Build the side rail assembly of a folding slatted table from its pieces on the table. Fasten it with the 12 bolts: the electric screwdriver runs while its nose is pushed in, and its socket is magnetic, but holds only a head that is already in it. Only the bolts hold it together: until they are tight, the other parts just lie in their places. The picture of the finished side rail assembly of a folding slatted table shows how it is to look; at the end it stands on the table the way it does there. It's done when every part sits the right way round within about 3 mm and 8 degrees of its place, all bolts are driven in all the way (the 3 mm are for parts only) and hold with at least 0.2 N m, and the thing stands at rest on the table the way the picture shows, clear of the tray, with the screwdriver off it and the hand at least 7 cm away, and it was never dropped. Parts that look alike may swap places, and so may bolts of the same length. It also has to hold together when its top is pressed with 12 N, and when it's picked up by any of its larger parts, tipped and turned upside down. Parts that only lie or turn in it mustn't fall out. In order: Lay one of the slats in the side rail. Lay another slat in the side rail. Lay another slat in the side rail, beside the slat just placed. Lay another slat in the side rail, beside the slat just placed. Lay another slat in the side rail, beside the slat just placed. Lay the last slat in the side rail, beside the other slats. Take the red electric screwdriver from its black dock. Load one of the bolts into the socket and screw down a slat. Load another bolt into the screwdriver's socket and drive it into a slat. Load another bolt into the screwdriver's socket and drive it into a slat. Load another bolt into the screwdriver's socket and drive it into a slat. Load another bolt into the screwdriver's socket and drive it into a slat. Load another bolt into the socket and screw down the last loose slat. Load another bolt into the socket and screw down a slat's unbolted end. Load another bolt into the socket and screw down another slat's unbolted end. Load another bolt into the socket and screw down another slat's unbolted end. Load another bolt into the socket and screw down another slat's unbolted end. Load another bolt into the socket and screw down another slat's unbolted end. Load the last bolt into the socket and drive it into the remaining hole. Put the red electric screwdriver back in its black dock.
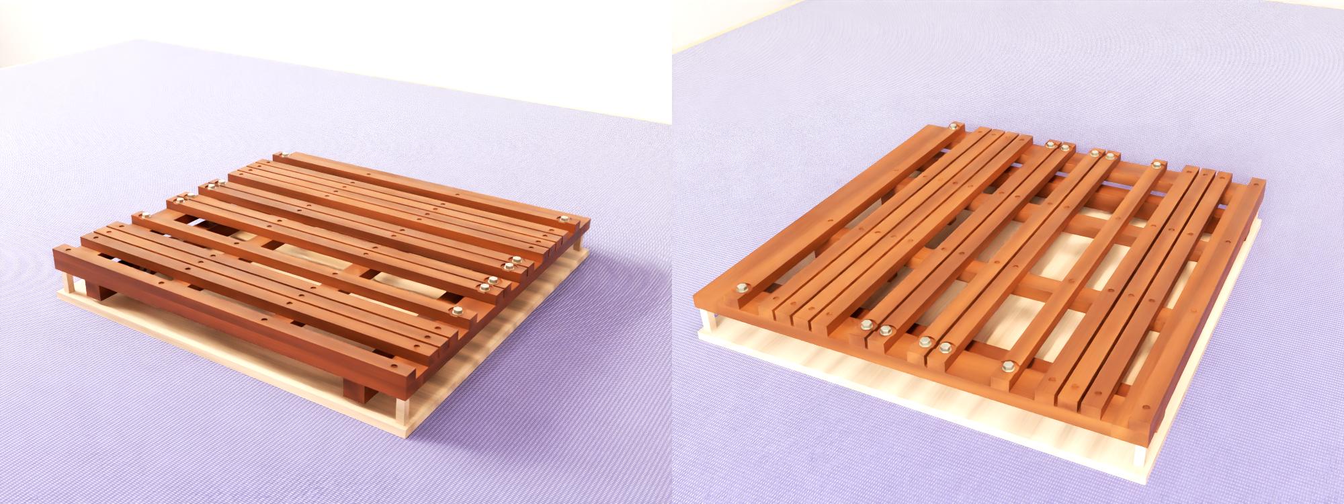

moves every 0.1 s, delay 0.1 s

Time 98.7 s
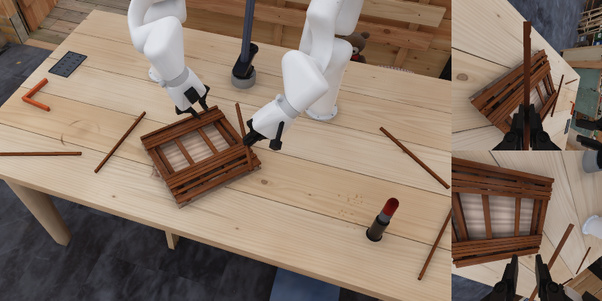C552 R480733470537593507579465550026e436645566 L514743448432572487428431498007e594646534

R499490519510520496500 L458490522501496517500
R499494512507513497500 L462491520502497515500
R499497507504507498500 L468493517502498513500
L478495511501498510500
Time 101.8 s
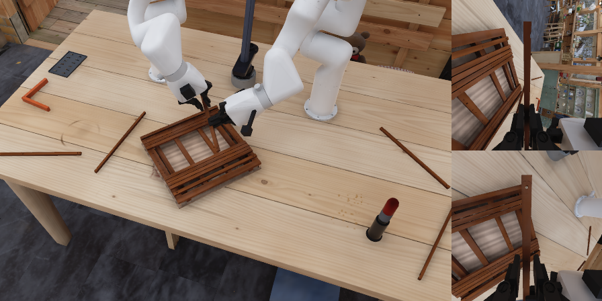C552 R482736479544589507587455521020e434645573 L490737461412545483455411492007e592645530

hold
hold
hold
hold
hold
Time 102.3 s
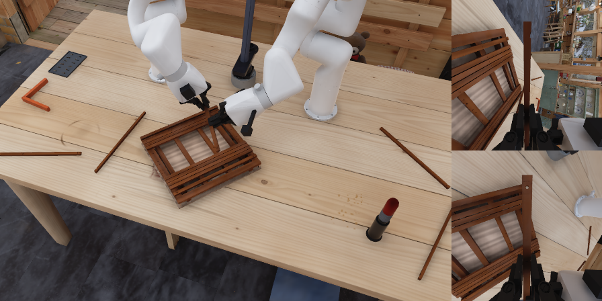C552 R482736479544589507587455521011e434645573 L490737461413545483455411492007e592645530

hold
hold
hold
hold
hold
hold
hold
hold
hold
hold
hold
hold
hold
L499500500
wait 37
L500500500500500500517
hold
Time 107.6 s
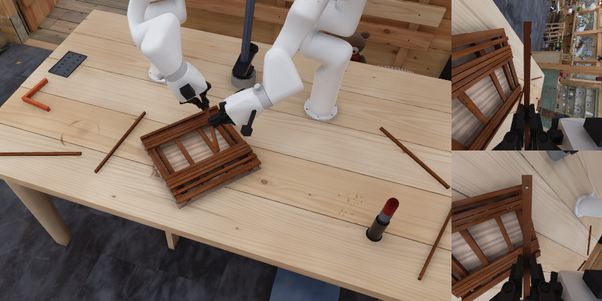C552 R482736479544589507587455521011e434645573 L490737461412545483455411492007e592645530

hold
hold
hold
hold
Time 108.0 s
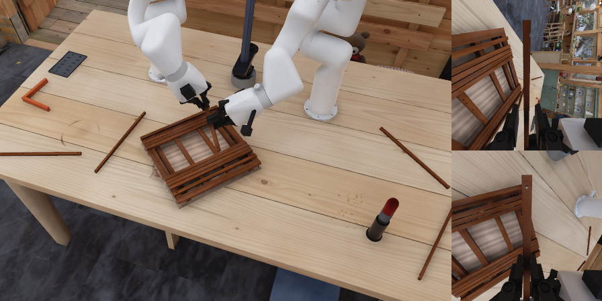C552 R482736479544589507587455521011e434645573 L490737461412545484455411492024e592645530

L502499500
L507496501
L515493502
L524490502501500499500
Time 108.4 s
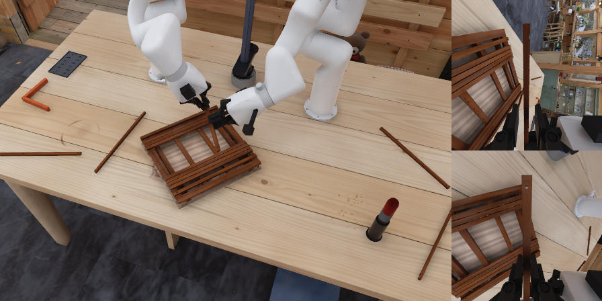C552 R482736479544589507587455521011e434645573 L492736461412545483455411492024e593645532

R500501499500499500500 L529489498
R499502498498496501500 L530493489502499497500
R498504496496492502500 L532498479503499495505
R497506492492486503500 L535501472503499493500
